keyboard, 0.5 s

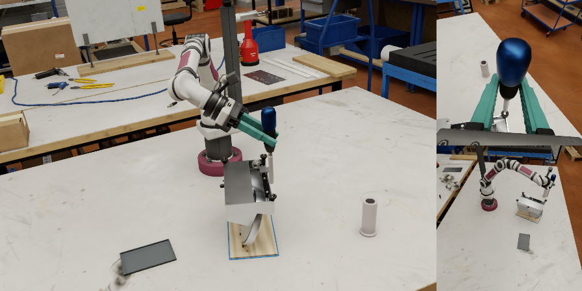R 83 461 934, 82 54 -18, -22 0 -98, 30. Camera 818, -4 45 89, 99 10 0

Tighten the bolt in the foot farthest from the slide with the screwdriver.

> f28 x30
